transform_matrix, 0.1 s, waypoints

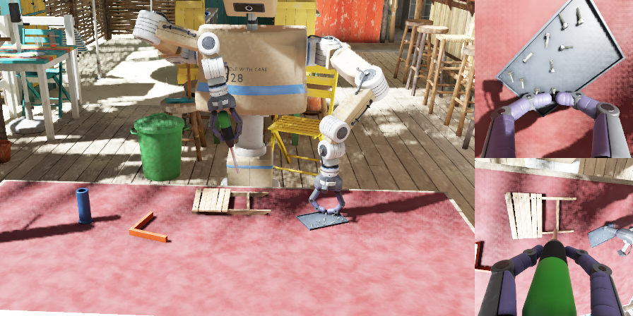R 347 -64 265, 0 20 -98, 0 98 20, 28, tips 0 -23 146, 0 22 146. L 381 271 8, 0 0 -100, -25 -97 0, 5, tips 0 11 130, 0 -11 131. Base. Camera 1936 49 828, -93 -5 -37, -5 100 0
right matrix: -1.000 0.001 0.000 0.347 0.001 0.980 0.200 -0.064 0.000 0.200 -0.980 0.265; gripper: 0.028; thumb: 0.000 -0.023 0.146; index: 0.000 0.022 0.146
left matrix: 0.969 -0.245 -0.005 0.381 -0.245 -0.969 -0.003 0.271 -0.004 0.004 -1.000 0.008; gripper: 0.005; thumb: 0.000 0.011 0.130; index: 0.000 -0.011 0.131
base: 0.000 0.000 0.000

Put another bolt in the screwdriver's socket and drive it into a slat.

right matrix: -1.000 0.001 0.000 0.348 0.001 0.980 0.199 -0.064 0.000 0.199 -0.980 0.265; gripper: 0.014; thumb: 0.000 0.004 0.134; index: 0.000 -0.019 0.122
left matrix: 0.972 -0.237 -0.002 0.381 -0.237 -0.972 -0.003 0.272 -0.001 0.004 -1.000 0.007; thumb: 0.000 0.011 0.131
base: 0.000 0.001 0.000
